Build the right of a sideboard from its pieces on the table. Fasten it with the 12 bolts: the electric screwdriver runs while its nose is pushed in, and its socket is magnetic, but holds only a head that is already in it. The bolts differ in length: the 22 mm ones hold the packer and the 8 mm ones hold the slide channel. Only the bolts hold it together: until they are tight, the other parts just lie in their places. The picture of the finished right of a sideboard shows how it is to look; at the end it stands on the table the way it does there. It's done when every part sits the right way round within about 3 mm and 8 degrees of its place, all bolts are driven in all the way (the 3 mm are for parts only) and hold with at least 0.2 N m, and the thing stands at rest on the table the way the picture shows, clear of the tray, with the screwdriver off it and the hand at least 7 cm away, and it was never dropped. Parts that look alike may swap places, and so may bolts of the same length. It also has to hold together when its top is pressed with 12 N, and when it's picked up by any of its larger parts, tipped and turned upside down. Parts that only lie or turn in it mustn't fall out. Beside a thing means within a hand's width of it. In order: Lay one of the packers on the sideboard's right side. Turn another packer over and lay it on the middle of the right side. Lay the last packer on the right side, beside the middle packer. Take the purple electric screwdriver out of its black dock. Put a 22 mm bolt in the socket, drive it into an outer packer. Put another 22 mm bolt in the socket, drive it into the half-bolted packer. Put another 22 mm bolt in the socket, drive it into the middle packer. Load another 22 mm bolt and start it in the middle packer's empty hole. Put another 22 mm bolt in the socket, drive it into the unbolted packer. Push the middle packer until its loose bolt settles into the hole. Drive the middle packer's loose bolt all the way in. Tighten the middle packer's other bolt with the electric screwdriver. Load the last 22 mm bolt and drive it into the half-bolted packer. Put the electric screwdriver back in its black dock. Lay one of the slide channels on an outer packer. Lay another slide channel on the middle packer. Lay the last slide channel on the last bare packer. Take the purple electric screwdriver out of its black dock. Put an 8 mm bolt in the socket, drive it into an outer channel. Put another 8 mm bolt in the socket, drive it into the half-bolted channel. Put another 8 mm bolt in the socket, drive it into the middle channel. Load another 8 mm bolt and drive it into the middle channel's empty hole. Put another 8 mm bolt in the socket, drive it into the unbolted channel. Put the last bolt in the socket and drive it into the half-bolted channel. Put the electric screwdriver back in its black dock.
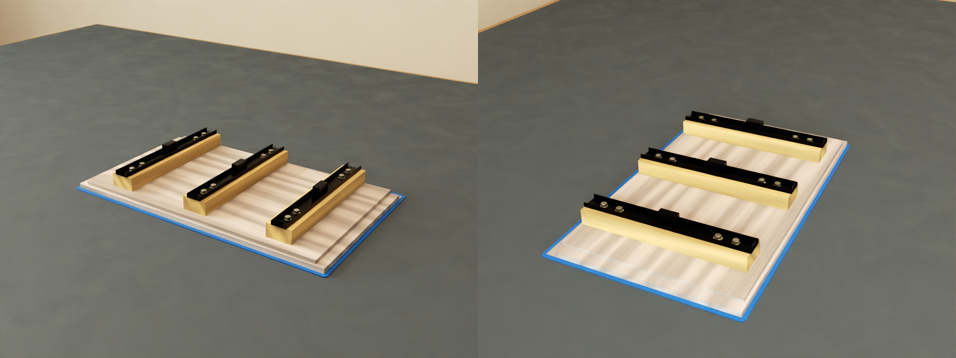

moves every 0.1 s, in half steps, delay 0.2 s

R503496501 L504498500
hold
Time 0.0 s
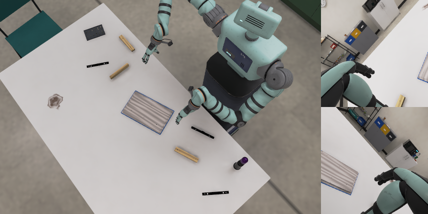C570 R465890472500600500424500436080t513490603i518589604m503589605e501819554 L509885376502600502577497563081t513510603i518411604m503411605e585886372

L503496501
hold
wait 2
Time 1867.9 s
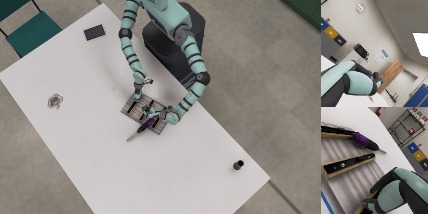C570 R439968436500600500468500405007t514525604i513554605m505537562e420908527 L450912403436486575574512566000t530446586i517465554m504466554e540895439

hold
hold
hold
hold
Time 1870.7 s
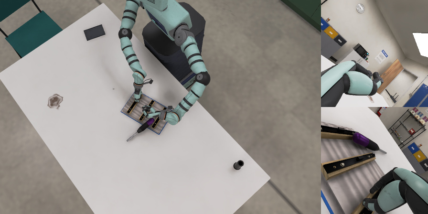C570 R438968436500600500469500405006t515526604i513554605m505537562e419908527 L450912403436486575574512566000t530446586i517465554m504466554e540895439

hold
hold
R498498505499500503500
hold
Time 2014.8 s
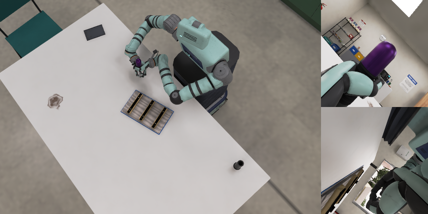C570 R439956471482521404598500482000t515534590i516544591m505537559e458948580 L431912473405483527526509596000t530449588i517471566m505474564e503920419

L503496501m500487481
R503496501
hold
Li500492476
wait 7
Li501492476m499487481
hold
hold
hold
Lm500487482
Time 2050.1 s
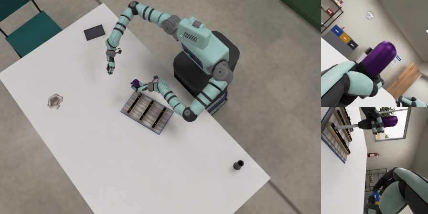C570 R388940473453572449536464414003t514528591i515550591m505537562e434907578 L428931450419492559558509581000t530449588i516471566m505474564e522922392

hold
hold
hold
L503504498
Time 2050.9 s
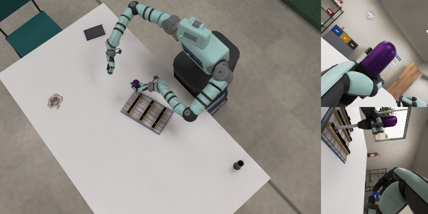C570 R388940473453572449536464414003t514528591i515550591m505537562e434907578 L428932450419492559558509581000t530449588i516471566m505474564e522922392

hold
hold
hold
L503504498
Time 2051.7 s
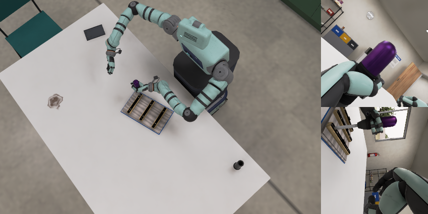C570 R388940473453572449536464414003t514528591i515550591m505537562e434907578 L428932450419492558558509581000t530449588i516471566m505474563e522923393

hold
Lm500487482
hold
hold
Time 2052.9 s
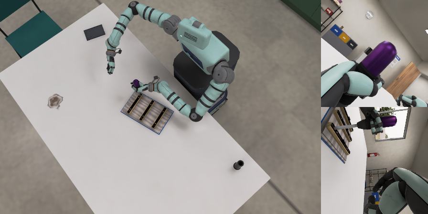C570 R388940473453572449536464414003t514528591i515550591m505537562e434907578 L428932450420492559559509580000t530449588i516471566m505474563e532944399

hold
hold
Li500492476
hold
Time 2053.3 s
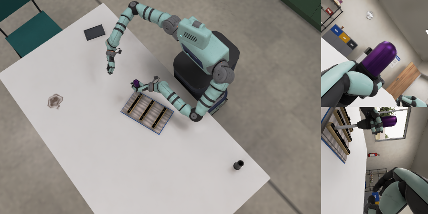C570 R388940473453572449536464414003t514528591i515550591m505537562e434907577 L428932450420491559559509580000t530449588i516471566m505474563e532944399

hold
hold
hold
hold
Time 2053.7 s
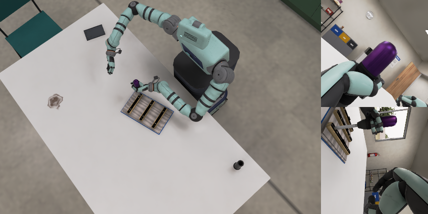C570 R388940473453572449536464414003t514528591i515550591m505537562e434907577 L428932450420491559559509580000t530449588i516471566m505474563e532944399

hold
hold
hold
Li501492476
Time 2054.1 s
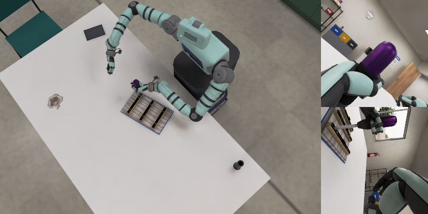C570 R388940473453572449536464414003t514528591i515550591m505537562e434907577 L428932450420491559559509580000t530449588i516471566m505474563e532944399

hold
hold
hold
hold
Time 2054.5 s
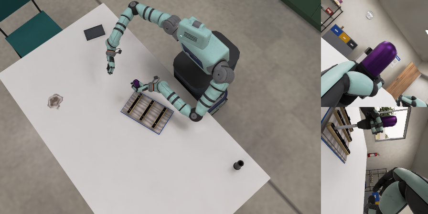C570 R388940473453572449536464414003t514528591i515550591m505537562e433907577 L428932450420491559559509580000t530449588i516471566m505474563e532944399

hold
hold
hold
hold
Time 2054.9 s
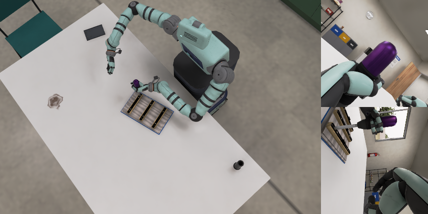C570 R388940473453572449536464414003t514528591i515550591m505537562e433907577 L428932450420491559559509580000t530449588i516471566m505474563e532944399

hold
hold
hold
hold
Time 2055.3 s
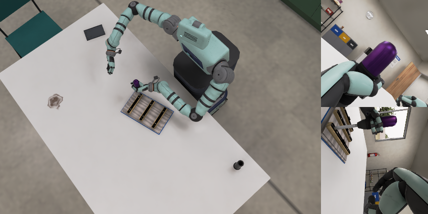C570 R388940473453572449536464414003t514528591i515550591m505537562e433907577 L428932450420491559559509580000t530449588i516471566m505474563e532944399

hold
hold
hold
hold
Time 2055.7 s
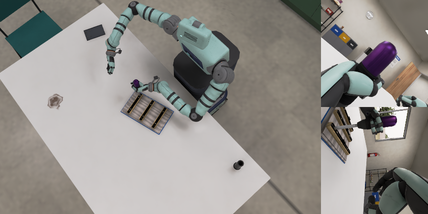C570 R388940473453572449536464414003t514528591i515550591m505537562e433907577 L428932450420491559559509580000t530449588i516471566m505474563e532944399

hold
hold
hold
hold
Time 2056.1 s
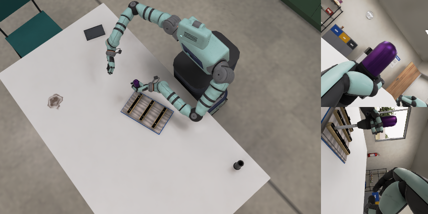C570 R388940473453572449536464414003t514528591i515550591m505537562e433907577 L428932450420491559559509580000t530449588i516471566m505474563e532944399

hold
hold
hold
hold
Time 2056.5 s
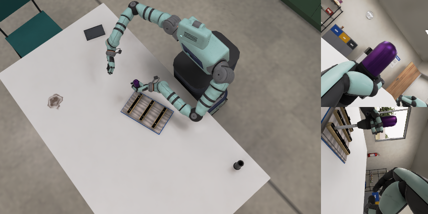C570 R388940473453572449536464414003t514528591i515550591m505537562e433907577 L428932450420491559559509580000t530449588i516471566m505474563e532944399

hold
hold
hold
hold
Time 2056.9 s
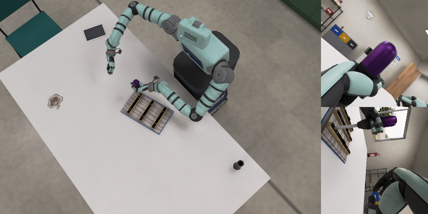C570 R388940473453572449536464414003t514528591i515550591m505537562e433907577 L428932450420491559559509580000t530449588i516471566m505474563e532944399

hold
hold
hold
hold
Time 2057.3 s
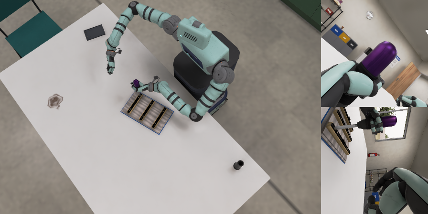C570 R388940473453572449536464414003t514528591i515550591m505537562e433907577 L428932450420491559559509580000t530449588i516471566m505474563e532944399

hold
hold
Li500492476
hold
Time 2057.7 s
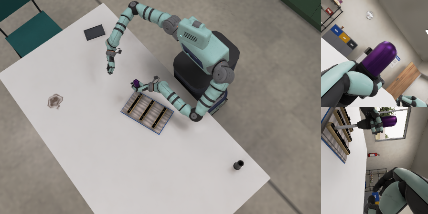C570 R388940473453572449536464414003t514528591i515550591m505537562e433907577 L428932450420491559559509580000t530449588i516471566m505474563e532944399

hold
hold
Lt499489493m500487483
hold
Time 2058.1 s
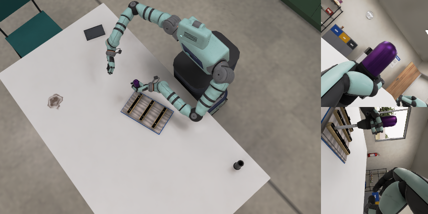C570 R388940473453572449536464414003t514528591i515550591m505537562e433907577 L428932450420491559559509581000t530449588i516471566m505474563e532944399

hold
hold
Li501492476
hold
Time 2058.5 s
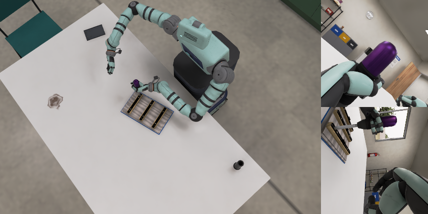C570 R388940473453572449536464414003t514528591i515550591m505537562e433907577 L428932450420491559559509580000t530449587i516471566m505474564e532944399

hold
hold
hold
hold
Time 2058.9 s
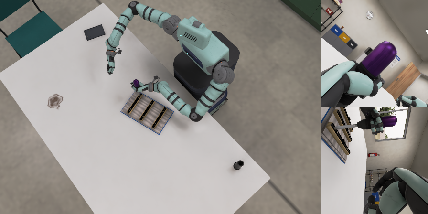C570 R388940473453572449536464414003t514528591i515550591m505537562e433907577 L428932450420491559559509580000t530449587i516471566m505474564e532944399

hold
hold
hold
hold
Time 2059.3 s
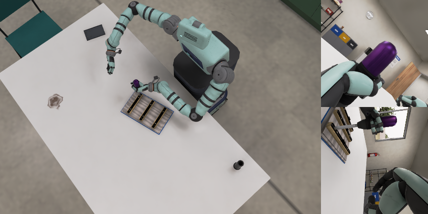C570 R388940473453572449536464414003t514528591i515550591m505537562e433907577 L428932450420491559559509580000t530449587i516471566m505474564e532944399

hold
Lt498489494
hold
hold
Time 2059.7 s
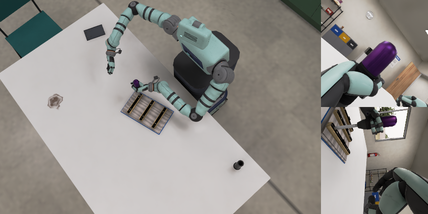C570 R388940473453572449536464414003t514528591i515550591m505537562e433907577 L428932450420491559559509580000t530449587i516471566m505474564e532944399

hold
Lt498488493
hold
hold
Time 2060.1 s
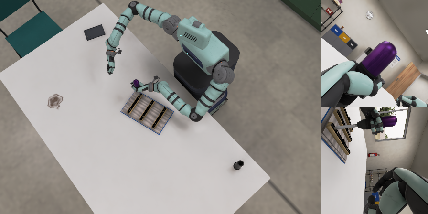C570 R388940473453572449536464414003t514528591i515550591m505537562e433907577 L428932450420491559559509580000t530449588i516471566m505474563e532944399

Lt498488492
hold
Li500492476
hold
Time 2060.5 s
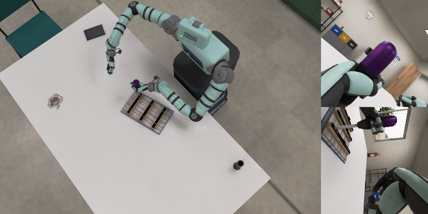C570 R388940473453572449536464414003t514528591i515550591m505537562e433907577 L428932450420491559559509580000t530449588i516471566m505474563e532944399

hold
hold
Lm501487482
hold
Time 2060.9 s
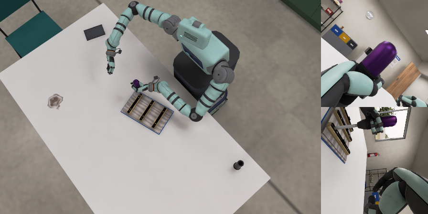C570 R388940473453572449536464414003t514528591i515550591m505537562e433907577 L428932450420491559559509580000t530449588i516471566m505474563e532944399

hold
Lm500487482
hold
hold
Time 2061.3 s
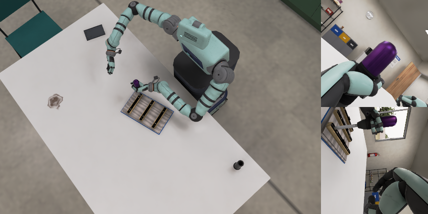C570 R388940473453572449536464414003t514528591i515550591m505537562e433907577 L428932450420491559559509580000t530449588i516471566m505474563e532944399

hold
Li501492476
hold
hold
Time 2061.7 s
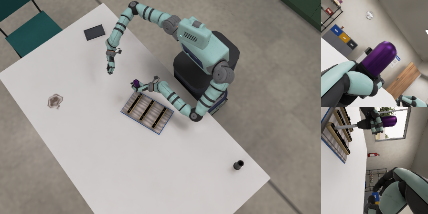C570 R388940473453572449536464414003t514528591i515550591m505537562e433907577 L428932450420491559559509580000t530449588i516471566m505474563e532944399

hold
hold
hold
hold
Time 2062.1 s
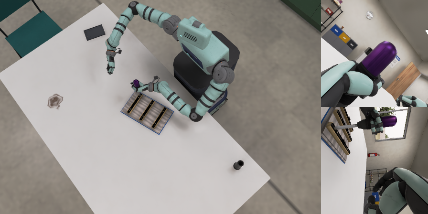C570 R388940473453572449536464414003t514528591i515550591m505537562e433907577 L428932450420491559559509580000t530449588i516471566m505474563e532944399

hold
hold
Lm499487482
hold
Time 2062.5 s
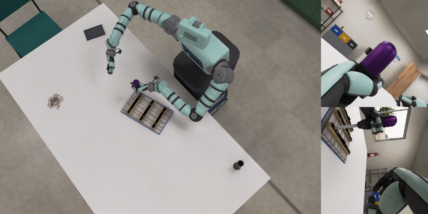C570 R388940473453572449536464414003t514528591i515550591m505537562e433907577 L428932450420491559559509580000t530449588i516471566m505474563e532944399

hold
hold
Lm500487482
Li500492476
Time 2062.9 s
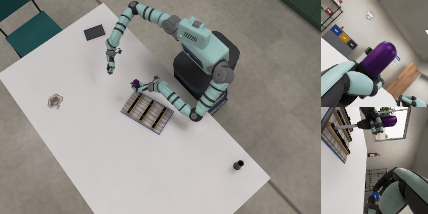C570 R388940473453572449536464414003t514528591i515550591m505537562e433907577 L428932450420491559559509580000t530449588i516471566m504474563e532944399

hold
hold
Lt498488492
hold
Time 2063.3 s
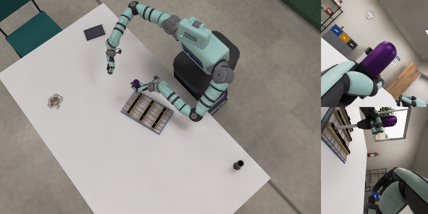C570 R388940473453572449536464414003t514528591i515550591m505537562e433907577 L428932450420491559559509581000t530449588i516471566m504474563e532944399

hold
hold
Lm501487482
hold
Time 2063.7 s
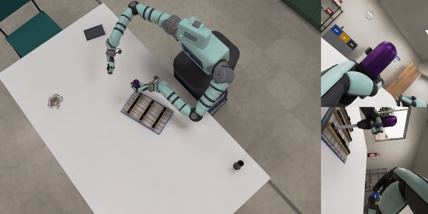C570 R388940473453572449536464414003t514528591i515550591m505537562e433907577 L428932450420491559559509581000t530448587i516471566m504474563e532944399

Li501492476
hold
hold
Lm500487482
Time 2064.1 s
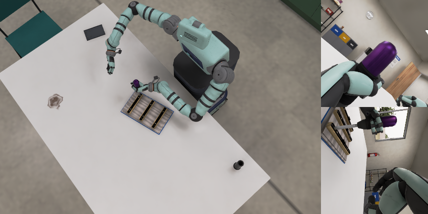C570 R388940473453572449536464414003t514528591i515550591m505537562e433907577 L428932450420491559559509580000t530448587i516471566m505474563e532944399

hold
L502502499
L502500499t498489493
L503498498
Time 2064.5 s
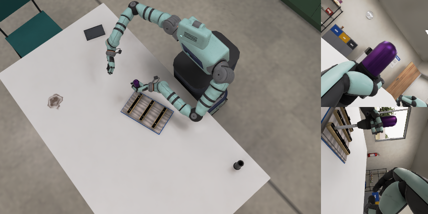C570 R388940473453572449536464414003t514528591i515550591m505537562e433907577 L428932450420492559559509580000t530448587i516471566m505474563e532944399

L504496500503500501500
L503494501
L503490501501500502500
L503478501
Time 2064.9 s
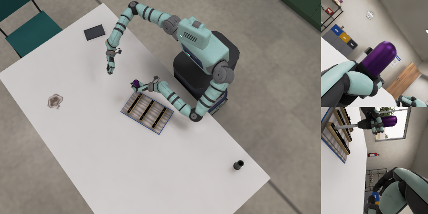C570 R388940473453572449536464414003t514528591i515550591m505537562e434907578 L428931450420492559559508581000t530448587i516471566m505474563e532944399

L503466501m500487482
L502456496
L499462489501500502500
L493494483
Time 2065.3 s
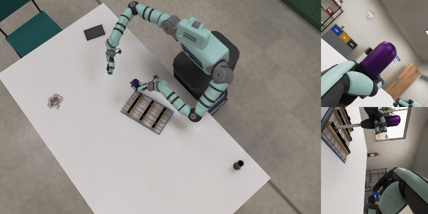C570 R388940473453572449536464414003t514528591i515550591m505537562e434907578 L428927450420491559559509581000t530448587i516471566m505474563e531941397

L492526482501498502500
L499530489
L503518498
L504506500
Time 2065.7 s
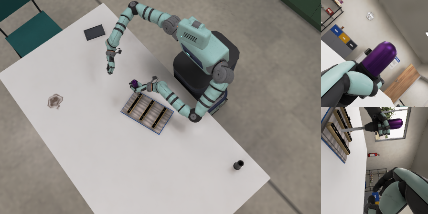C570 R388940473453572449536464414003t514528591i515550591m505537562e434907578 L426927447420489559558509581000t530448587i516471566m505474563e531942398

hold
L503496501i500492476
hold
hold
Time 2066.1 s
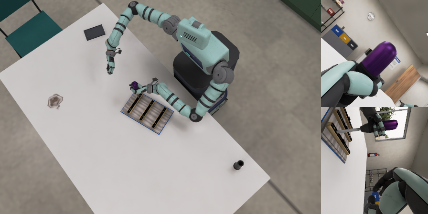C570 R388940473453572449536464414003t514528591i515550591m505537562e434907578 L426930446420488558558509581000t530448587i516471566m505474563e532944399

hold
hold
hold
Li501492476
